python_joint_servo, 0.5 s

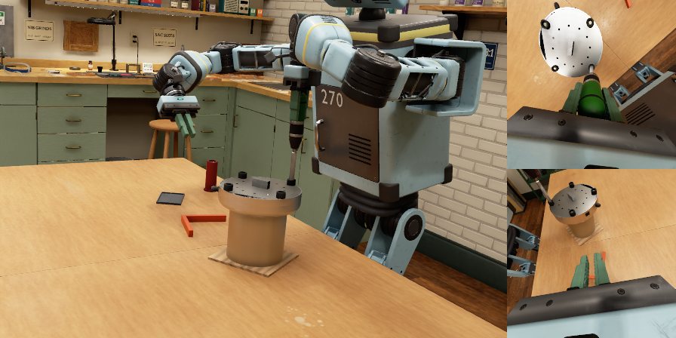R joints 88 69 -89 101 -47 59 -77, 429 -253 262, -1 77 -64, 100 2 0, 11. L joints 99 22 -72 126 -80 105 -135, 287 60 365, 0 0 -100, -87 -49 0, 35. Torso joints 504. Base. Camera 1149 1227 572, -52 -82 -24, -85 52 8
right.servo_j([1.529, 1.200, -1.557, 1.759, -0.820, 1.022, -1.343])
right.gripper.move(0.011)
left.servo_j([1.736, 0.388, -1.253, 2.201, -1.404, 1.831, -2.364])
left.gripper.move(0.035)
torso.move(0.504)
base.move(0.000, 0.000, 0.000)

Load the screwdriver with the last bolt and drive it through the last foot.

left.servo_j([1.730, 0.386, -1.262, 2.203, -1.413, 1.830, -2.363])
left.gripper.move(0.025)
